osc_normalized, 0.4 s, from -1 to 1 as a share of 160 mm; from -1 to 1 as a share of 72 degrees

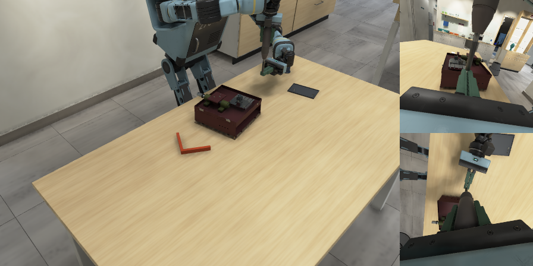R 463 -9 1103, 0 0 -100, 87 49 0, 36. L 462 1 922, -2 -100 -3, -100 2 0, 2. Base. Camera 1332 -1324 1768, -55 55 -62, 71 70 0

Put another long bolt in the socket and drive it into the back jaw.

[0.000, 0.000, 0.003, 0.000, 0.000, 0.000, 1.00, 0.001, 0.000, -0.002, 0.000, 0.000, 0.000, 0.69, 0.000, 0.000, 0.000]
